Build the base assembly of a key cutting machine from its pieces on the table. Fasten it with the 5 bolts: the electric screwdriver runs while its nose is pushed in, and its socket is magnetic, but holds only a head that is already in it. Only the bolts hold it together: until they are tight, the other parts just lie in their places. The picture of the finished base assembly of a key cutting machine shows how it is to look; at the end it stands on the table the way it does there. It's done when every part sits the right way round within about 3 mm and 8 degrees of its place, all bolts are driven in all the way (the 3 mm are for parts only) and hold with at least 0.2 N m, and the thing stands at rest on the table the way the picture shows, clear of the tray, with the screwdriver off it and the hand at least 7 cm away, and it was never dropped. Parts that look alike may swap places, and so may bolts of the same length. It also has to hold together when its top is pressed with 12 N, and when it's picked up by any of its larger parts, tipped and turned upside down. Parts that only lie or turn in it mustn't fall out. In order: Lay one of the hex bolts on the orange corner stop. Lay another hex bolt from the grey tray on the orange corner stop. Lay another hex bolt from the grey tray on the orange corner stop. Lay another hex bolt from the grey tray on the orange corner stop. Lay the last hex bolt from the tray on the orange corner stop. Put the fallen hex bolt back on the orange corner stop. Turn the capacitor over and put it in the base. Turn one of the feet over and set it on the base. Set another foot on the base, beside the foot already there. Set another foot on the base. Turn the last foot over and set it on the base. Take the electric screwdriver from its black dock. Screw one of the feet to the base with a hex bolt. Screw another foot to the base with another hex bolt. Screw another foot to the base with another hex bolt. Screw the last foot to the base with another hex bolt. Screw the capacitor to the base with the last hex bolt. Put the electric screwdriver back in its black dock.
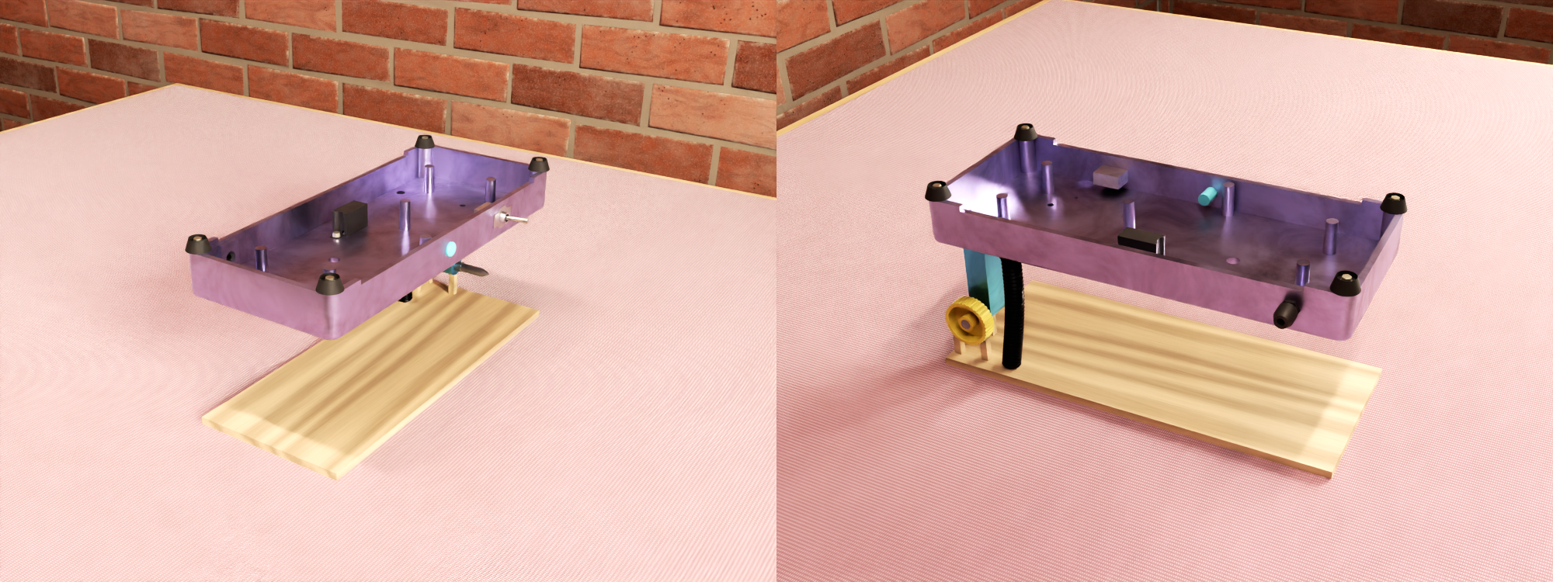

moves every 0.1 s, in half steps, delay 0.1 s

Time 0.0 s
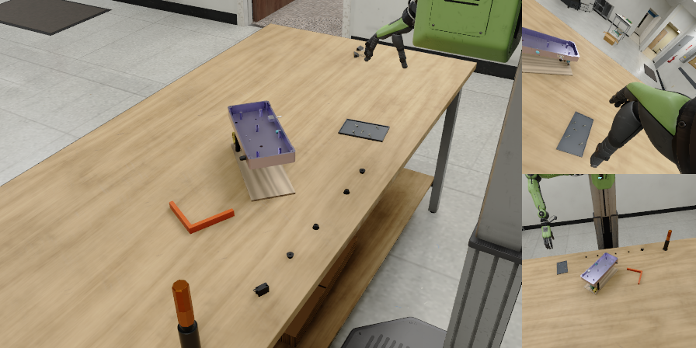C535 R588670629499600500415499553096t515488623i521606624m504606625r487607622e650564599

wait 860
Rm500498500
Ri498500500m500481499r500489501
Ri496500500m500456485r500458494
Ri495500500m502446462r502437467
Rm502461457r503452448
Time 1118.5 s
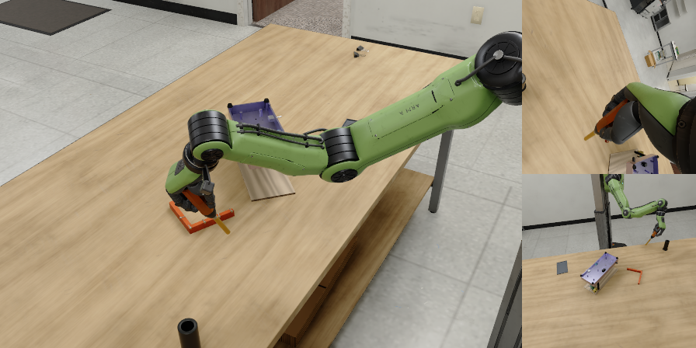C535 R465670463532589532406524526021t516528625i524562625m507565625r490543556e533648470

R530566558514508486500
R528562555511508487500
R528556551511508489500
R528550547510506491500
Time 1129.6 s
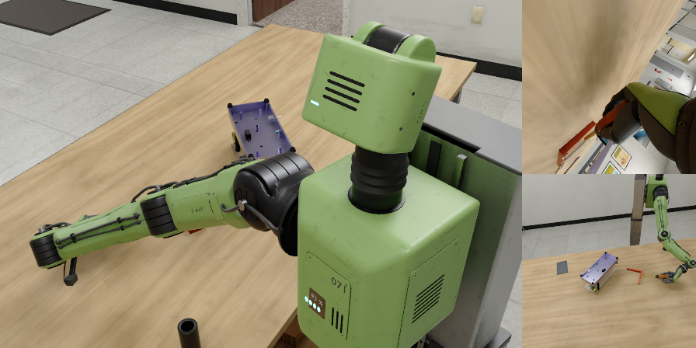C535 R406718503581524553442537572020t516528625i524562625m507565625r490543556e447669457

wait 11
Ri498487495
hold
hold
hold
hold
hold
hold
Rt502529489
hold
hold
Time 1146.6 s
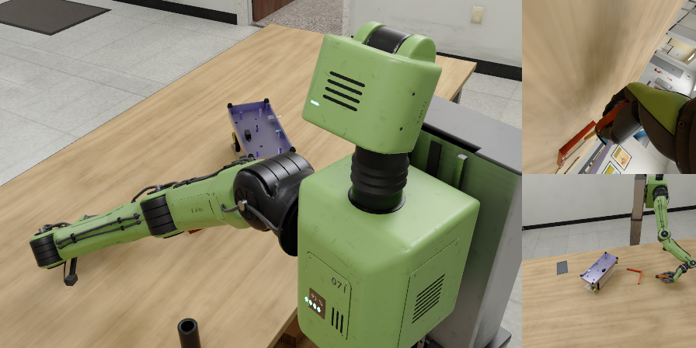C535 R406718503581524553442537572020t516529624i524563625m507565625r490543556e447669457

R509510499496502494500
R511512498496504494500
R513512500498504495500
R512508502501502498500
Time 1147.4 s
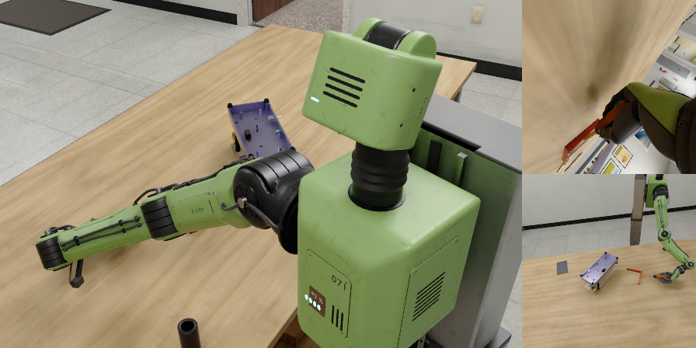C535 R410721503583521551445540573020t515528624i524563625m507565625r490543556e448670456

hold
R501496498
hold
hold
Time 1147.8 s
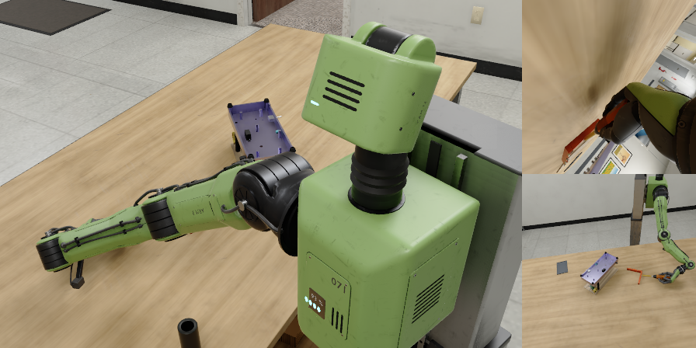C535 R410721503583521551445540573020t515528624i524563625m507565625r490543556e448670456

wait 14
Rt501529488
hold
hold
Rt501529489
hold
hold
hold
hold
hold
hold
hold
Rt502529489
hold
R502500501
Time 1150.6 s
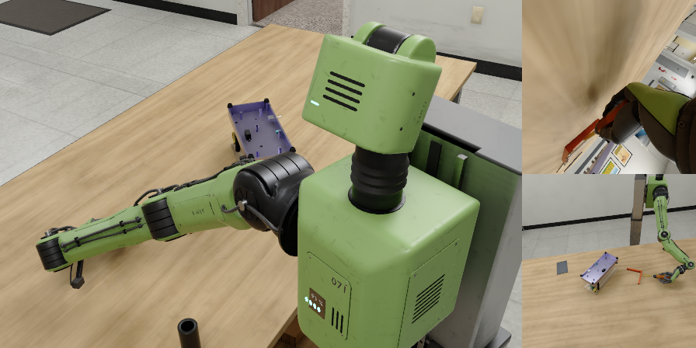C535 R410721503583521551445540573020t516528624i524563625m507565625r490543556e448670456

R504500501502500501500t501529489
R506500502
R504500501502502501500
hold
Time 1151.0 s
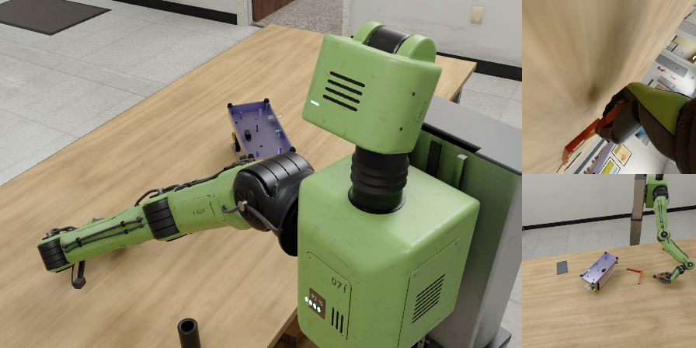C535 R410722504583521551445539574020t516528624i524563625m507565625r490543556e448670456

R501498498
hold
R501500498
hold
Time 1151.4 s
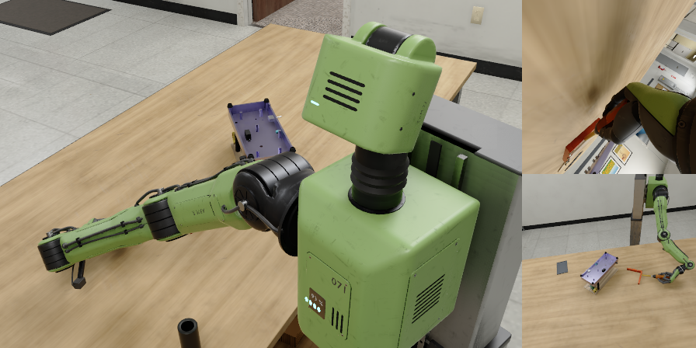C535 R411722504584521551445539574020t516528624i524563625m507565625r490543556e448670456

R502500501
hold
R502500501502500501500
hold
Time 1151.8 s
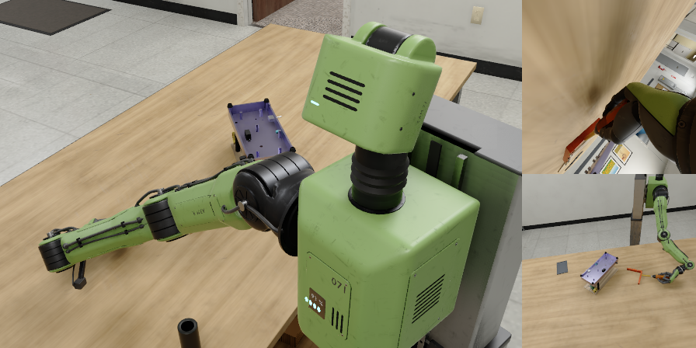C535 R411722504584521551445539574020t516528624i524563625m507565625r490543556e448671456

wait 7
R498498499499500502500
hold
hold
hold
hold
Ri498487495
hold
hold
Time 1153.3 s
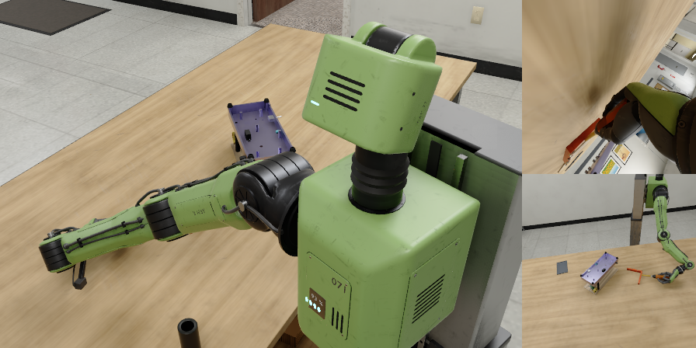C535 R411722504583521551445538574020t516528624i524562625m507565625r490543556e448671456

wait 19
R502500501
R504500501503500503500
R504502501502500505500
R503500503
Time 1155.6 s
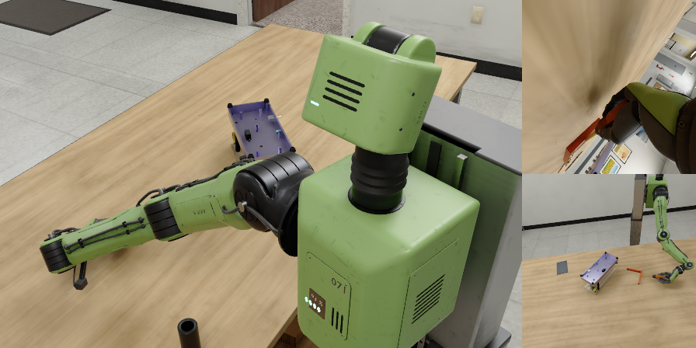C535 R411722504583521551445536575020t516528624i524562625m507565624r490543556e449671457

R505500504501502503500
hold
hold
R502500501
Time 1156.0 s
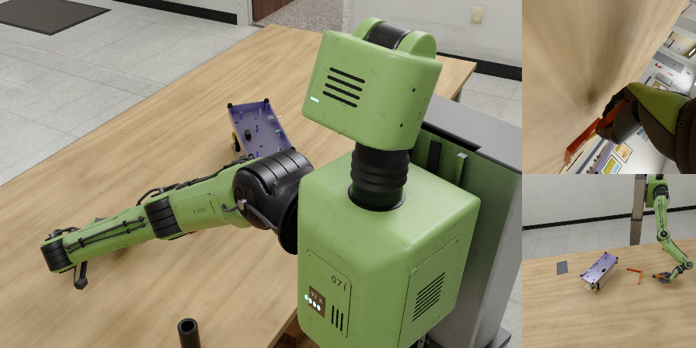C535 R411722504583522551444535575020t515528624i524562625m507565624r490543556e449670457

hold
R502498501
hold
R501498503502500501500m498484492
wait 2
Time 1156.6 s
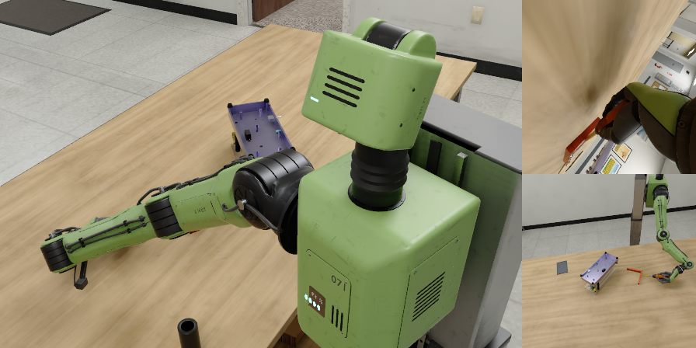C535 R411722504583522551444534575020t515528624i524562625m506565624r490543556e449670457

Rm501485493
R502498501
hold
hold
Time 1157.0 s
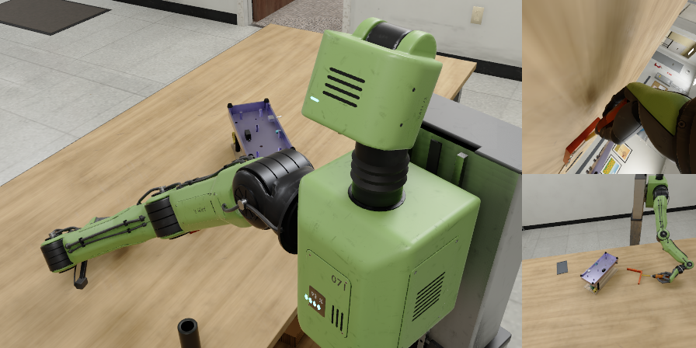C535 R411721504583522551444534575020t516528624i524562625m506565624r490543556e449670457

hold
hold
hold
hold
hold
hold
R504498501
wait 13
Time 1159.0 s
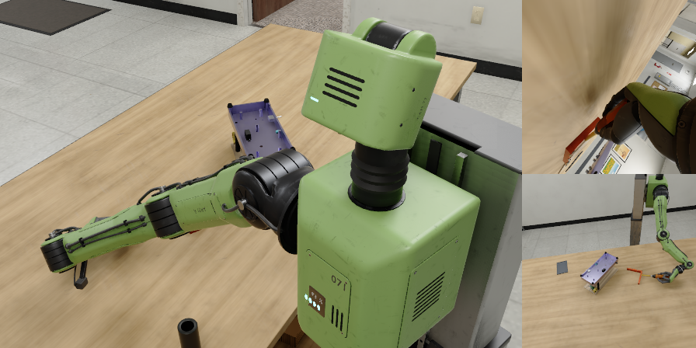C535 R411721504583522551444534576020t516528624i524562625m506565624r490543556e450670457

hold
hold
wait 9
R502498501498500499500
hold
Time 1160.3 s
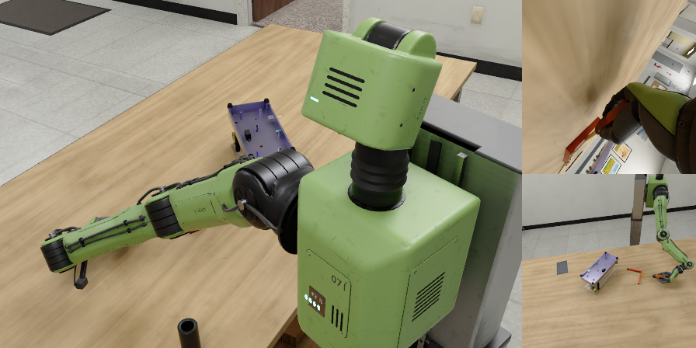C535 R411721504583522551444534576020t516528624i524562625m506565624r490543556e450670457

R503498499
R503496499
R502492501502502501500
R500490500
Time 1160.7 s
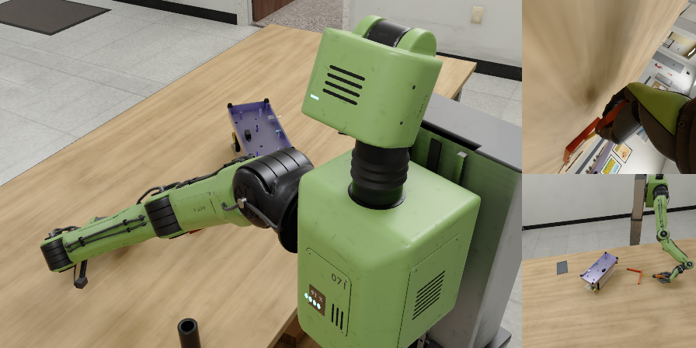C535 R412721504583522551444535575020t516528624i524562625m506565624r490543556e449669457

R497490497
R495488496502500501500
R495488496
R495490496
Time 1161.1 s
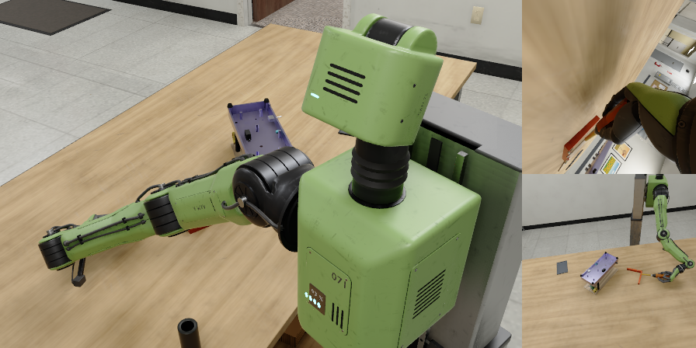C535 R411719504583522551445534576020t516528624i524562625m506565624r490543556e449668457

R491492495499500497500
R488492491495498496500t502529489
R486492491493498495500
R488490491493498497500
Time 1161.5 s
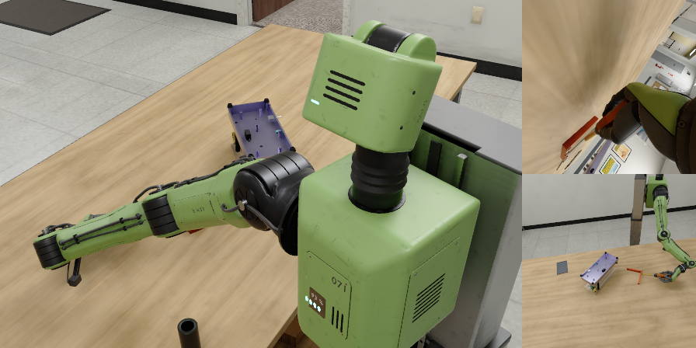C535 R409718503583522551445536575020t516528624i524562625m506565624r490543556e448669457

R490494492493498497500
R490494492493498497500
hold
hold
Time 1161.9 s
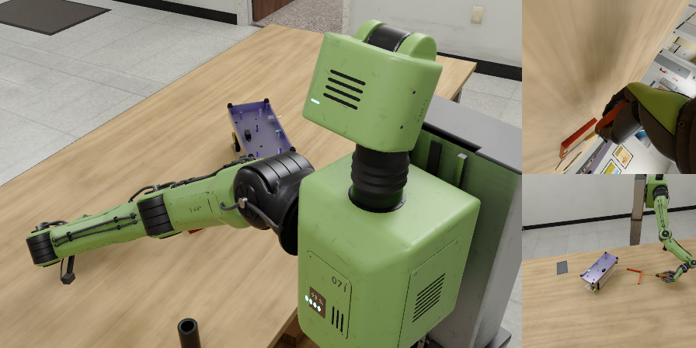C535 R406716501583522551445542572020t516528624i524562625m506565624r490543556e446668455

hold
hold
R501498498t501529489
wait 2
Ri498487495
hold
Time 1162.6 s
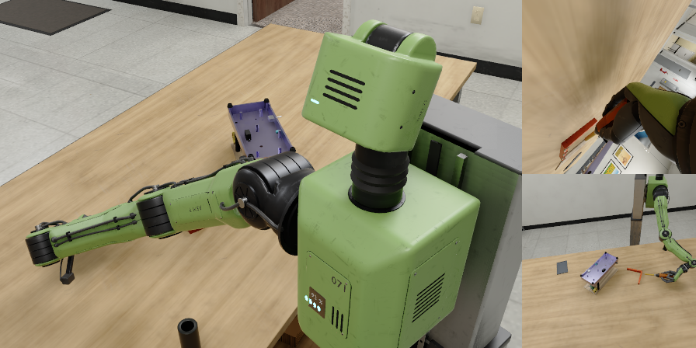C535 R406716501583522551445542572020t516528624i524562625m506565624r490543556e446668455

hold
hold
hold
hold
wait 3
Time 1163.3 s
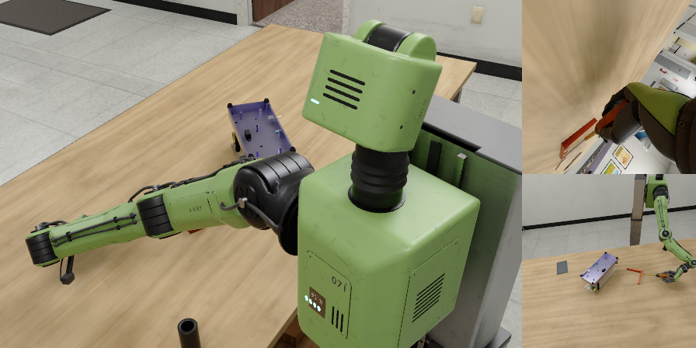C535 R406717501583522551445542572020t516528624i525562625m507565624r490543556e446668455

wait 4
Rt502529489
hold
hold
hold
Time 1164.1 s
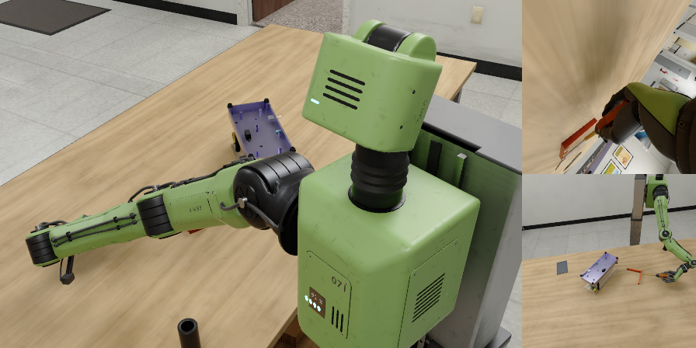C535 R406717501583522551445542572020t516528624i525562625m507565624r490543556e446668455

hold
hold
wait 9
Rm499485494
hold
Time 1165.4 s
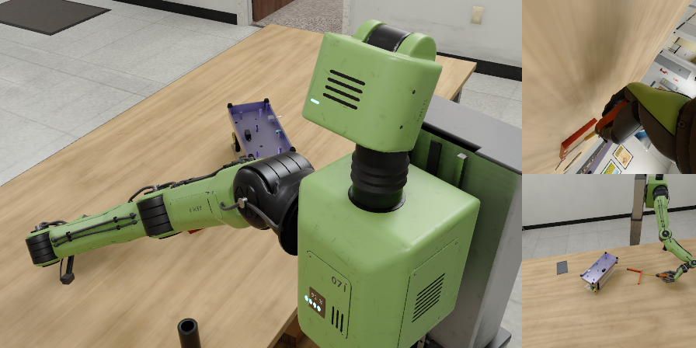C535 R406717501583522551445542572020t516528624i525562625m507565624r490543556e446668455

hold
Ri496486495m499485493
hold
hold
hold
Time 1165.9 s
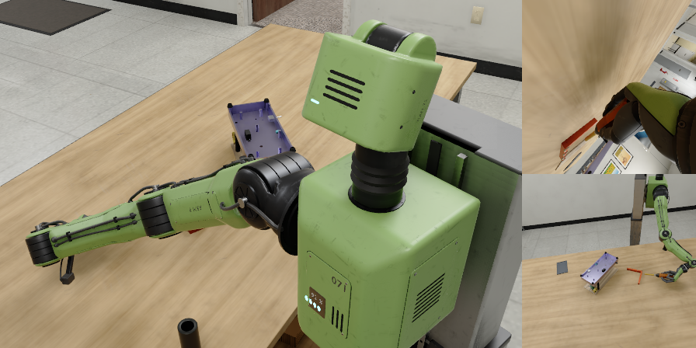C535 R406717501583522551445542572020t516529624i524563625m506565624r490543556e446668455

Rt501529489
hold
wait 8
Rt500529489
hold
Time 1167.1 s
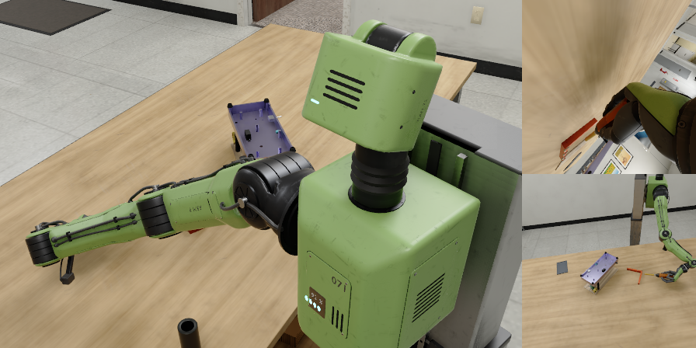C535 R406717501583522551445542572020t516529624i524563625m506565624r490543556e446668455

hold
hold
hold
hold
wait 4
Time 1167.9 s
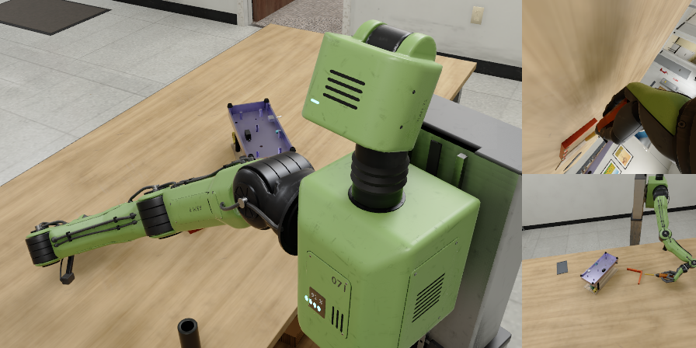C535 R406717501583522551445542572020t515529624i524563625m506565624r490543556e446668455

hold
hold
hold
hold
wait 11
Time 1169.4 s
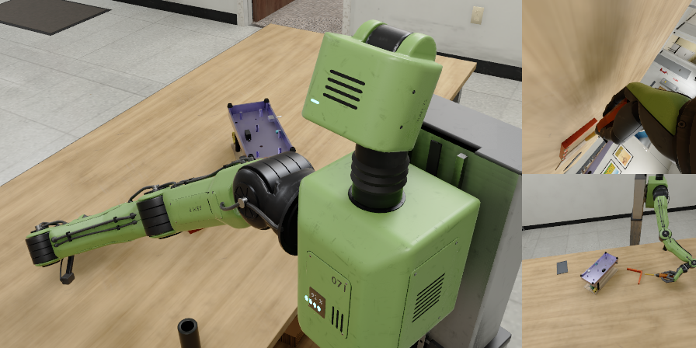C535 R406717501583522551445542572020t515529624i524563625m506565624r490543556e446668455

hold
hold
hold
hold
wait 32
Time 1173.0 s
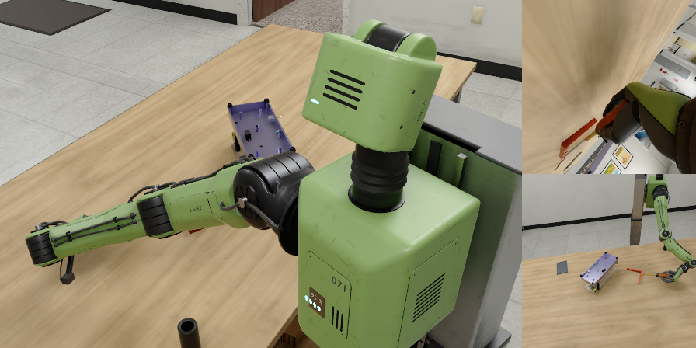C535 R406717501583522551445542572020t515529624i524563625m506565624r490543556e446668455

hold
hold
hold
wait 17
Rt500529489
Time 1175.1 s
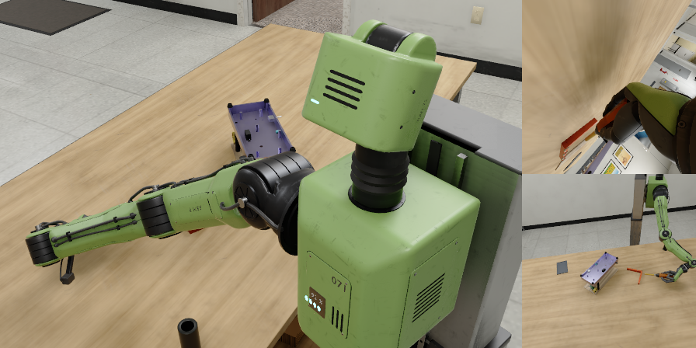C535 R406717501583522551445542572020t515529624i524563625m506565624r490543556e446668455

hold
hold
Rt501529489
hold
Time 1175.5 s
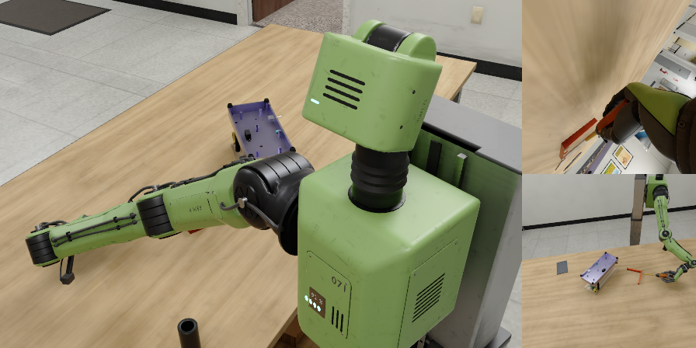C535 R406717501583522551445542572020t514529624i524562625m506565624r490543556e446668455

Rt502529489
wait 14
Rt503529489
hold
hold
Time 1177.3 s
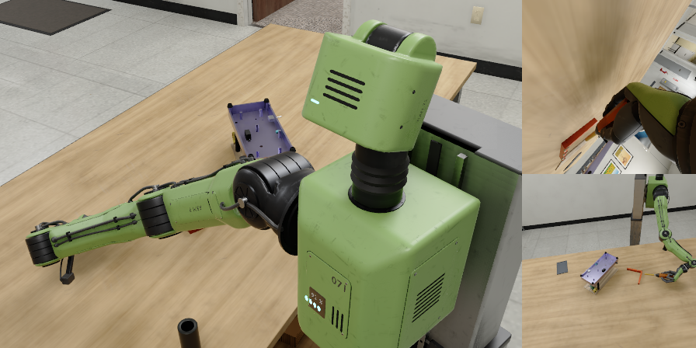C535 R406717501583522551445542572020t515529624i524562625m506565624r490543556e446668455

Rt502529489
hold
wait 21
Rm500485494
Rt501529489
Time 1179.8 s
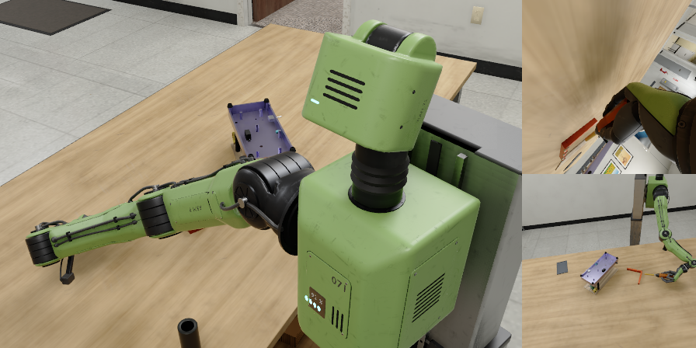C535 R406717501583522551445542572020t515529624i524562625m506565624r490543556e446668455

hold
hold
Rt502529489
hold
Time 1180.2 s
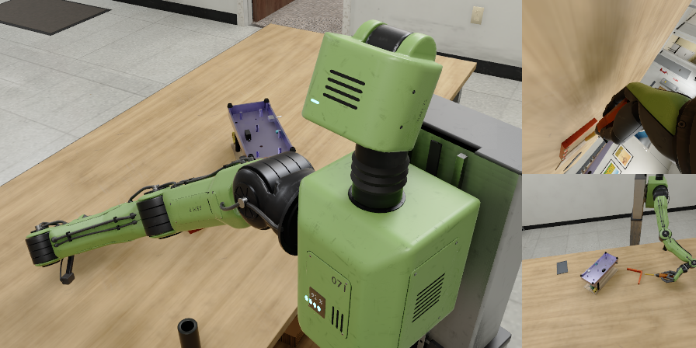C535 R406717501583522551445542572020t515529624i524562625m507565625r490543556e446668455

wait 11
Rt503529489
hold
hold
hold
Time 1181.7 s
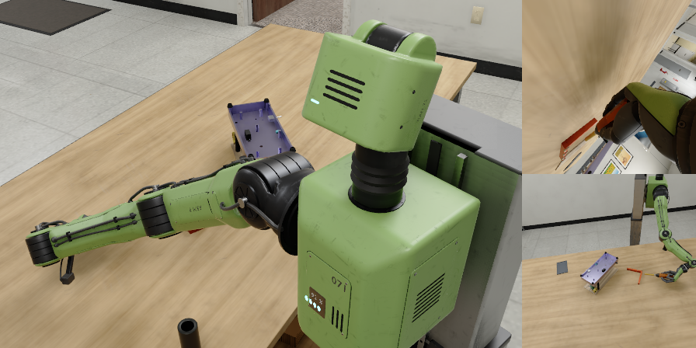C535 R406717501583522551445542572020t516528624i524562625m507565624r490543556e446668455

Rt502529489
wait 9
Rm499485493
hold
hold
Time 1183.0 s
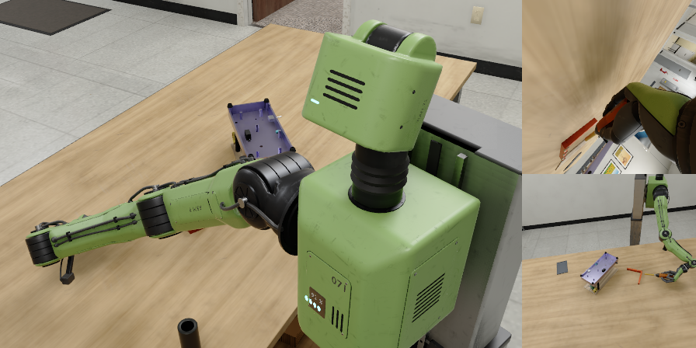C535 R406717501583522551445542572020t516528624i524562625m507565624r490543556e446668455

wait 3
R501494498
R495480492498504499500
R488470481496506500500
R473474458492502505500t501529489
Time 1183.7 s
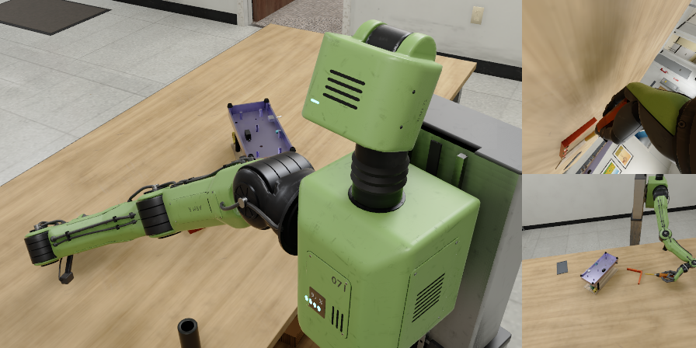C535 R406715500584522550446542573020t516528624i524562625m507565624r490543556e445667455

R461484439486498510500i498486495
R453488425483494511500
R451488420482492513500
R452486418480492514500
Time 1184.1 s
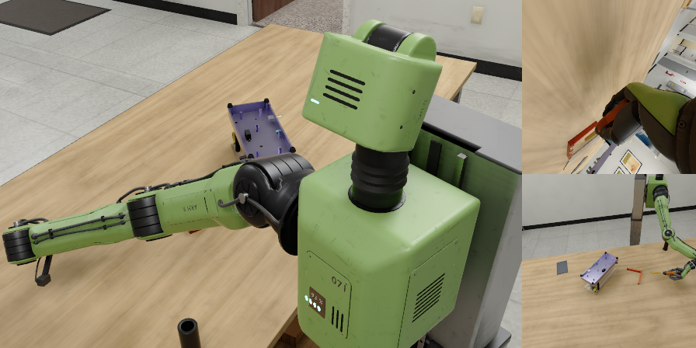C535 R398711488582532548443546568020t516528624i524562625m507565624r490543556e441666451

R453482419480494514500
R453480419482492515500
R453474421482490515500
R455470421482492515500
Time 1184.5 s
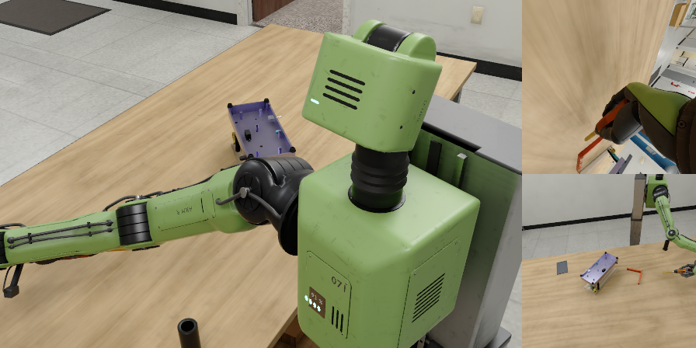C535 R386709470575547547434548558020t515529624i524562625m507565624r490543556e437666444

R457466422482492515500
R457466422482490515500t502529489
R457466420482490515500
R458464418481490516500
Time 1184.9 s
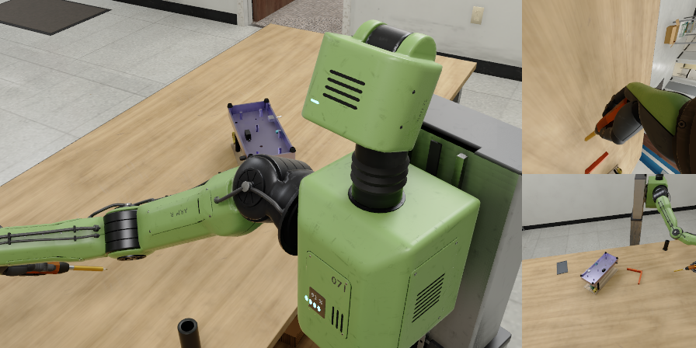C535 R376703453566561545425547546020t515529624i524562625m507565624r490543556e432665436

R460462419483490517500
R462460418483490517500
R464460420483492517500
R464460418483492517500
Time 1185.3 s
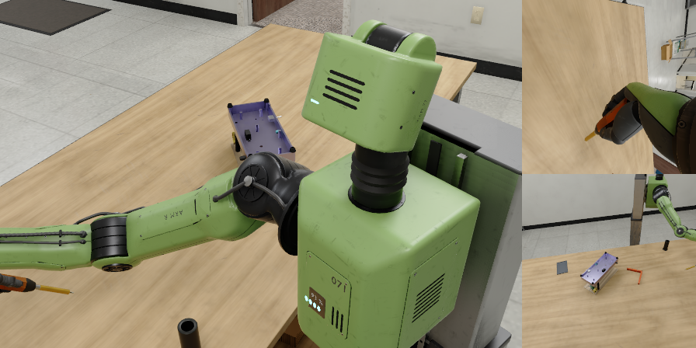C535 R367696435554574540416543533020t516529624i524562625m507565624r490543556e428663428

R466458419483490517500
R467456417483490517500
R467454415483490517500
R469456416483490517500
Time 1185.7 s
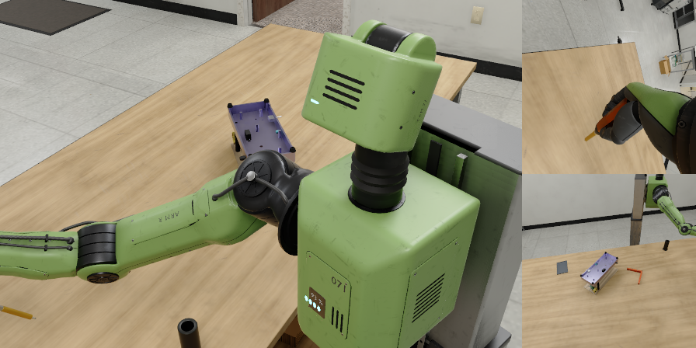C535 R358687417541585532409535522020t515529624i524562625m507565624r490543556e425660418

R471458419483492517500
R472456419483492517500
R476454421483492517500
R476452421483492517500
